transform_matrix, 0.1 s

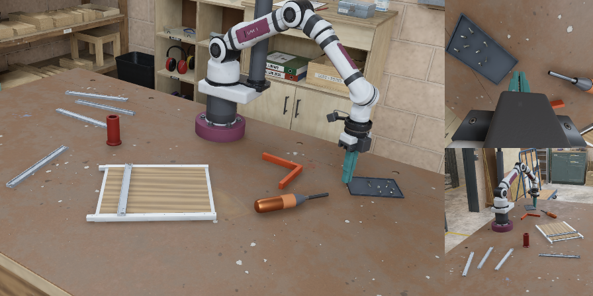R 113 479 46, 0 0 -100, 92 -40 0, 2. Camera 1260 738 690, -77 -44 -46, -52 85 6
matrix: 0.402 0.916 -0.003 0.113 0.916 -0.402 0.002 0.479 0.000 -0.004 -1.000 0.046; gripper: 0.002

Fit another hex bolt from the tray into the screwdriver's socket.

matrix: 0.161 0.987 0.005 0.122 0.987 -0.161 -0.001 0.477 0.000 0.005 -1.000 0.048; gripper: 0.000
